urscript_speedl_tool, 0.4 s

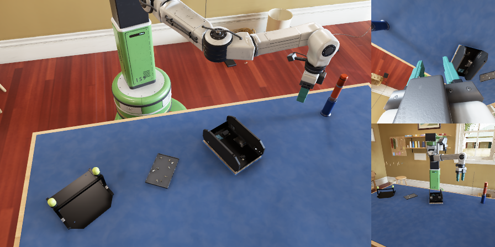R 452 792 842, 0 100 0, -49 0 -87, 50. Base. Camera 1819, 0 75 66, 100 0 0

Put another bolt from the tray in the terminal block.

speedl(in_tool([0.000, 0.000, 0.000, 0.00, 0.00, 0.00]), a=5)
rq_move(120)
set_base([0.036, -0.314, -0.004])
